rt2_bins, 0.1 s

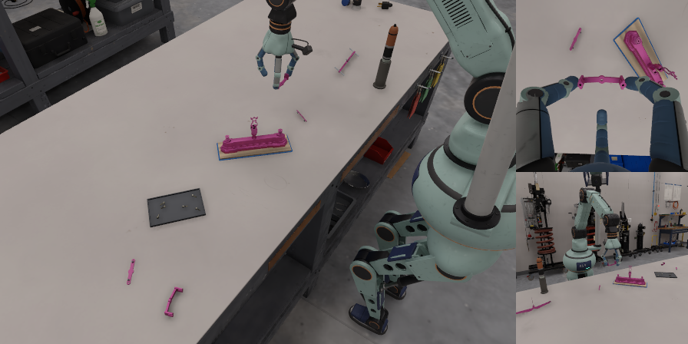R 532 50 182, 4 2 -100, 39 92 3, 70, tips 0 -46 147, 38 23 147, -33 19 146. Base. Camera -49 891 836, 42 -54 -73, -79 -61 -1

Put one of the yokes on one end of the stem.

0 133 146 128 128 128 142 158 128 128 128 128 128 128 128 128 128 128 128 128
